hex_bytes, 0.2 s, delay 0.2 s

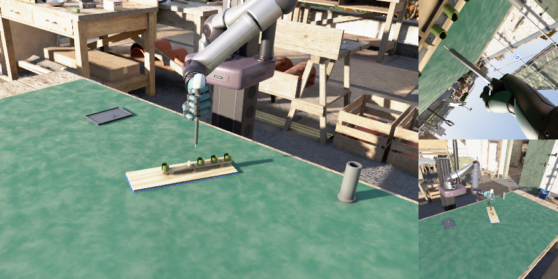R -47 402 969, -55 7 -83, 83 10 -54, 0, tips 35 65 103, 20 39 67, 5 37 67, -9 32 64, -22 31 61. Base. Camera 604, 2 44 90, 100 -5 0

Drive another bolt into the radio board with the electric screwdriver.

8A484F8147957F1810FFF800800800800800800800800800800800800800800800800800800
